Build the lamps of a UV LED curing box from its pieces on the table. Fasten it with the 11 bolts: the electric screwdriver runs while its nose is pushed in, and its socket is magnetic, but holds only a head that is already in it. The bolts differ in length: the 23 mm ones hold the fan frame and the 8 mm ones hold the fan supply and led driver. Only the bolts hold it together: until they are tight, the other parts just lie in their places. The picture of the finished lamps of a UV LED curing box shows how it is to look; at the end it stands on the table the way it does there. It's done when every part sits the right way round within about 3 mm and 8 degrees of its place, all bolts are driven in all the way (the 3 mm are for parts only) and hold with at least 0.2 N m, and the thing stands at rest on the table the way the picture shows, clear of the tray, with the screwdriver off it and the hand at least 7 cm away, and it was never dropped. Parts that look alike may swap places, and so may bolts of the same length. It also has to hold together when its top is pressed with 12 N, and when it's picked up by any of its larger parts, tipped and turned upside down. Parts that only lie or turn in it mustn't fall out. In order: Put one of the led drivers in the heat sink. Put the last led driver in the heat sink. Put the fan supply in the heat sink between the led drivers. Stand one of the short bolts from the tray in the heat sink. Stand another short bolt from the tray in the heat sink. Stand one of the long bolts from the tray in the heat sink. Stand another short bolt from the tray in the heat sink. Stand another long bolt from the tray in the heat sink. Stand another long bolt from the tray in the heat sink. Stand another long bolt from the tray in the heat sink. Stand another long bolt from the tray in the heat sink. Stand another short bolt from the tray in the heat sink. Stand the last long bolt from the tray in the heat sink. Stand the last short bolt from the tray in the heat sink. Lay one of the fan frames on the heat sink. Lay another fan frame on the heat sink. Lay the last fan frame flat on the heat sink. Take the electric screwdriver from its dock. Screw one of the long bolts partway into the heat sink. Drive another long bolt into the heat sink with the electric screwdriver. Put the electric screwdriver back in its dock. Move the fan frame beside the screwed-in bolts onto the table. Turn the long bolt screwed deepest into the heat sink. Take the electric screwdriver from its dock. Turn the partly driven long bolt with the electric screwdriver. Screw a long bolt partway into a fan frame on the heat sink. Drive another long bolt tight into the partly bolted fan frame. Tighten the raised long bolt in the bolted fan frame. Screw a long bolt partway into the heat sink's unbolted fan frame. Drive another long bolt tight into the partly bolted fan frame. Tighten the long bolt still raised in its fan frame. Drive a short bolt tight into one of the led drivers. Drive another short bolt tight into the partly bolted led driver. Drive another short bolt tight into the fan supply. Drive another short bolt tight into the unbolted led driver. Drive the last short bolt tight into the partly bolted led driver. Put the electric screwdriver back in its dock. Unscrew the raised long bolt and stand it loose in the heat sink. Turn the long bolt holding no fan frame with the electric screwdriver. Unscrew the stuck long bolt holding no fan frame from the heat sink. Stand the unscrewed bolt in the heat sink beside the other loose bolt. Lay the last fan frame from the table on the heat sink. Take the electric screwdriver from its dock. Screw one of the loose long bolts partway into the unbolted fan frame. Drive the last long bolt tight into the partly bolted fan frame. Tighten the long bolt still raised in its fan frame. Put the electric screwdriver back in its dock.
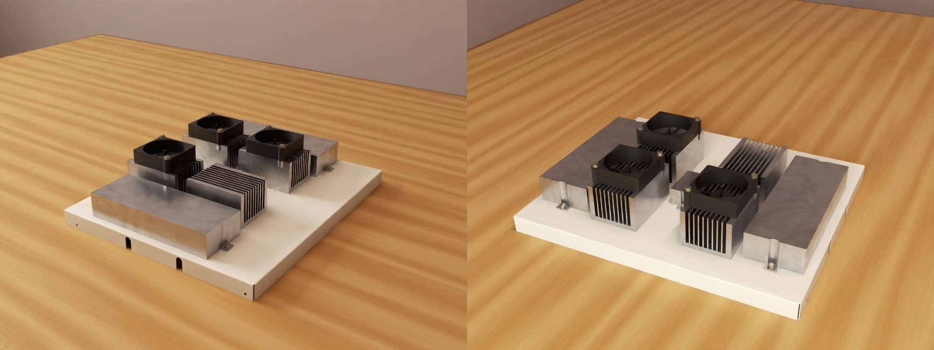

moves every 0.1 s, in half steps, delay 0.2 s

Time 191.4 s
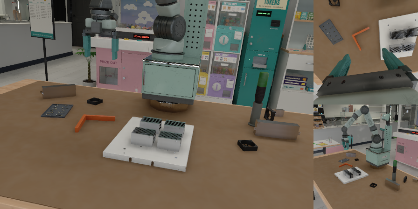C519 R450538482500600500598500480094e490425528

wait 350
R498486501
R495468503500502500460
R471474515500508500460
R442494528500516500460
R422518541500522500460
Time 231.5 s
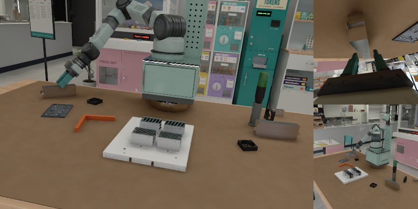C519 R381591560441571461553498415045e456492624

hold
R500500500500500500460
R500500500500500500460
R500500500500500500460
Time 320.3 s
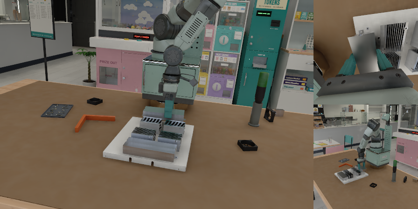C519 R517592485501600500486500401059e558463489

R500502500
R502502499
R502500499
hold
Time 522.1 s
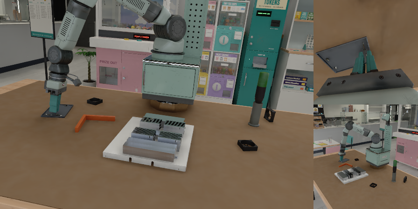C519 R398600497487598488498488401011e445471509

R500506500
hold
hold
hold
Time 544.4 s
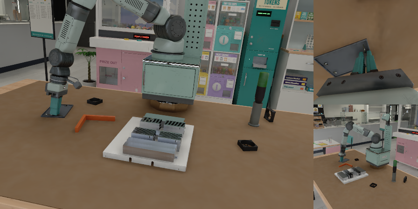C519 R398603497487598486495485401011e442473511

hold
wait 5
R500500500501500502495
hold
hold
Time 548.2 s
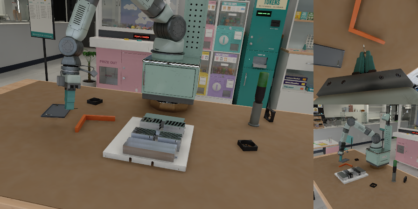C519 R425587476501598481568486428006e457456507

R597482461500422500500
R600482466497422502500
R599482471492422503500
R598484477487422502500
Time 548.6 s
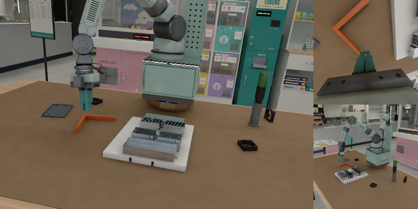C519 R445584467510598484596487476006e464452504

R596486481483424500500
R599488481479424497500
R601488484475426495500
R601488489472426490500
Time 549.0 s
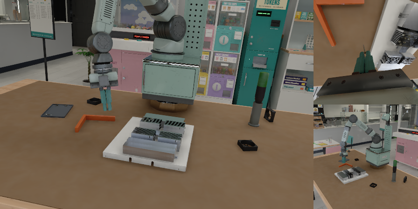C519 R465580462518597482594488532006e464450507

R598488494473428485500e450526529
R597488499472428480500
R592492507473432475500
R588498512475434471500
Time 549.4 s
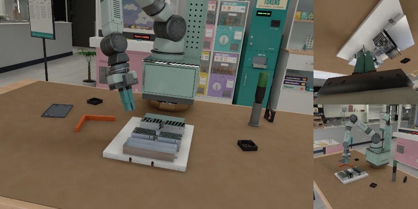C519 R486578460536591478564493576006e454454512

R573508511481446472500
R547520509488464479500
R523524506495482486500
R507516503498494494500
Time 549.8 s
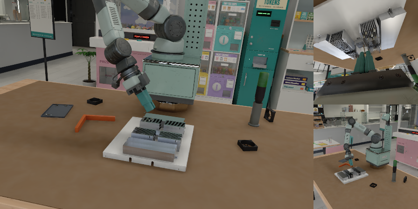C519 R502578462560579485526499597006e443469514

R500508500
R497506499
R500508500
R500508500
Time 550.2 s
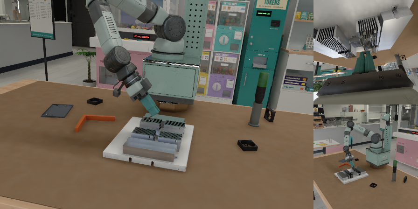C519 R504581462563576487521500598006e441473514

R500506500
hold
hold
hold
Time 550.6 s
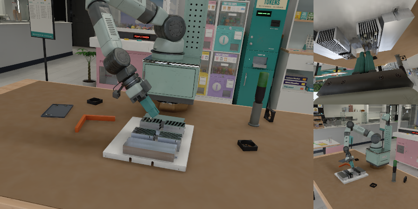C519 R504583463563576487521500598006e440474513

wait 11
R500502500
R500504500
R499508498
R499510498
R500512500
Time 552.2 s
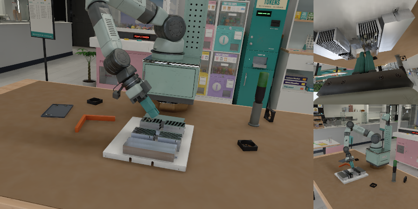C519 R504584462563576487521499598006e440474513

R501512502
R501512502
R500512500
R498512501
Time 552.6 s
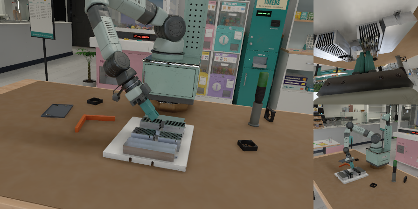C519 R504586463563576487521500598006e440476512

R498512501
R500510500
R500500500
hold
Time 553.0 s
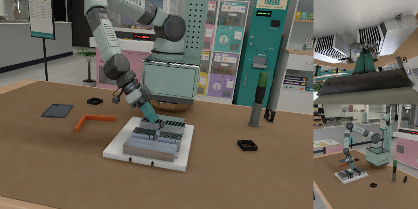C519 R503588463563576487521500598006e439478512

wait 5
R500500500500500500505
hold
hold
hold
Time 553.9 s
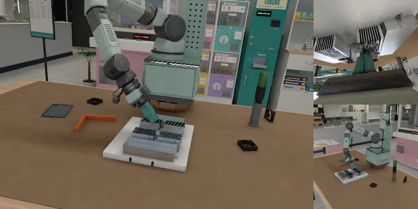C519 R503588463563576487521500598011e439478512

hold
hold
hold
hold
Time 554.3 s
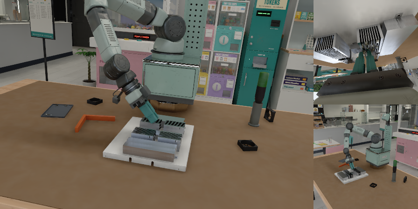C519 R503588463563576487521500598011e439478512

hold
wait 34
R498496501501500502500
R497480502
R484468508503498508500
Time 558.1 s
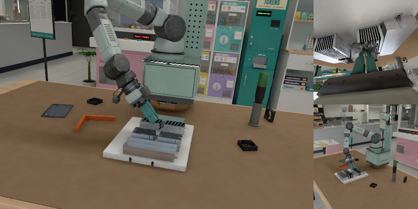C519 R503588463563577487521499598011e440478512

R456470528506494520500
R430480546511490531500
R409490558516490538500
R402498562515490540500
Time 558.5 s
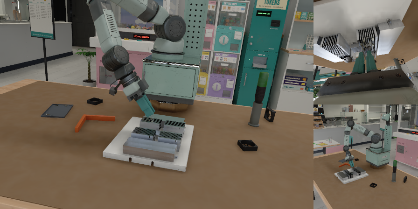C519 R495582468553584492518498598011e446464513

R398504563515488540500
R398508560515490536500
R396510557511490531500
R392512554510490525500
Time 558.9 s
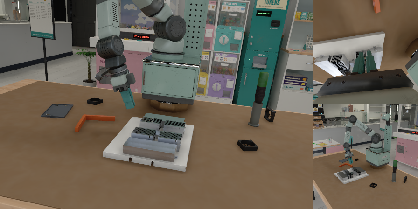C519 R475582480529596505512491599011e456452512

R390512551506492520500
R388512550506492515500
R396512549503494508500
R395512552502494503500e460518537
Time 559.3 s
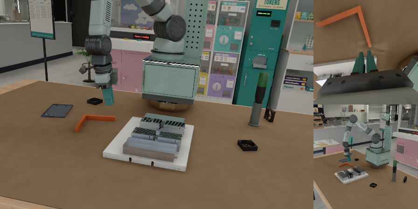C519 R453585491515598511508488599011e455452515

R401512550501494502500
R402510548501494502500
R399512554500494500500
R403512557500494500500
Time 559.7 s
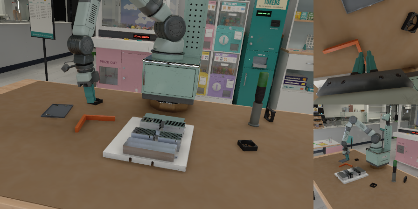C519 R432587501513598512504487599011e446456524

R409516558
R409518558499496503500
R409520558499494503500
R410520556
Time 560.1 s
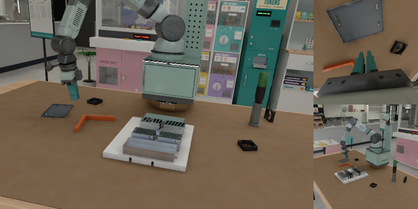C519 R412590513513598512501487599011e438463534

R424522552500496500500
R438524545
R458528531
R478526517
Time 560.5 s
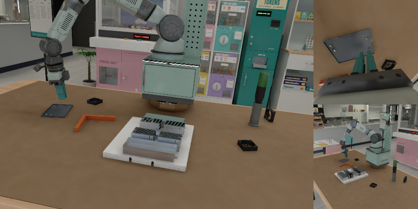C519 R396594524512598513497488599011e431472543

R492520506
R497510499
R499506498
R500506500
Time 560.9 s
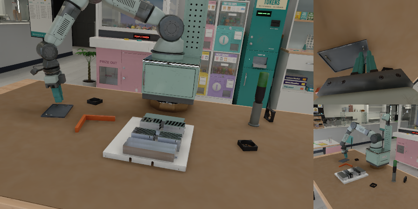C519 R393599526512598513497488599011e429476544

R500506500
R502506499
hold
hold
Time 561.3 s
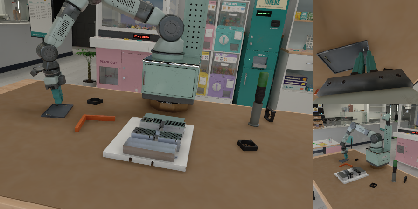C519 R393600526512599513497488599011e429477543

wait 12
R500502500
R497508499
R497514499
R500516500500502500500
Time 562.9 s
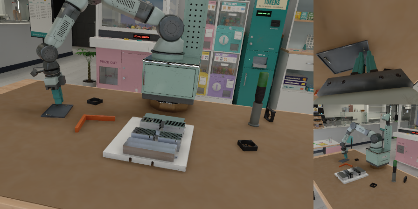C519 R393601526512599513497488599011e429478543

R500514500
R497508499
hold
hold
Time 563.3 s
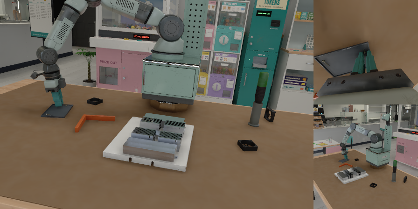C519 R393603526512598513498488599011e428480543

R500502500500500500495
hold
hold
hold
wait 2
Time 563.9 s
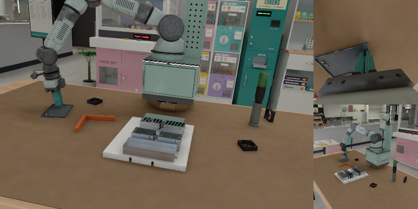C519 R393603526512598513498487599006e428480543

R502502499500498500497
hold
R502502499499500498504
R500502500
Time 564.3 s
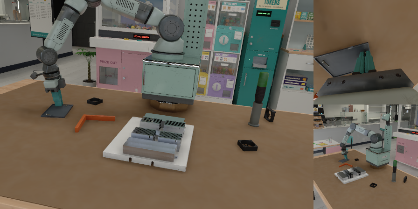C519 R393603526512598513498487599006e428480543

hold
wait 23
R501496502
R501478502
R512460492499500498500
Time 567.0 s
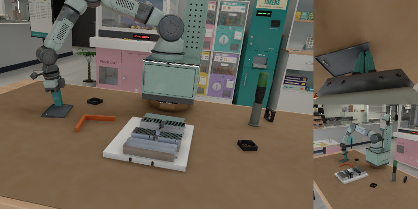C519 R393603526512598512498488599006e428480543

R537452472498502489500
R564458456496504481500
R585466447495504475500
R596470442494504470500
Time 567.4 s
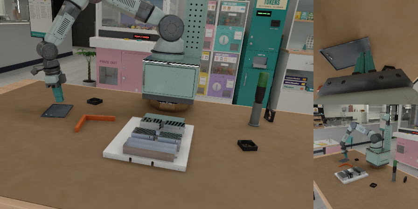C519 R398595522517598511498489599006e431473543

R604472439494506470500
R606474442494506470500
R610476444492506471500
R611478446494508473500
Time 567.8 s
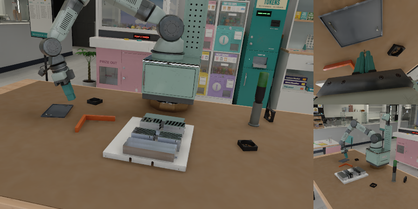C519 R417589510535593507500493600006e432470542

R609478450495508475500
R607478451495508475500
R605480455494508477500
R606482457495508482500e507494488
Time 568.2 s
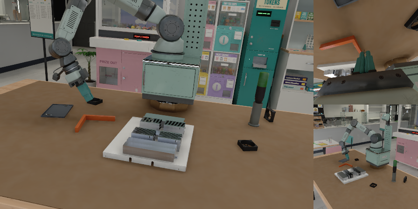C519 R440585500553585501504497600006e433469541

R610484459494508485500
R608484460497508488500
R606486459498508494500
R604488458499508498500
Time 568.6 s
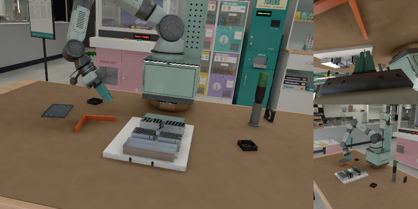C519 R462581491563578494510499600006e434467538

R602490457499508498500
R602492454499508498500
R598494452500508500500
R597496451500508500500
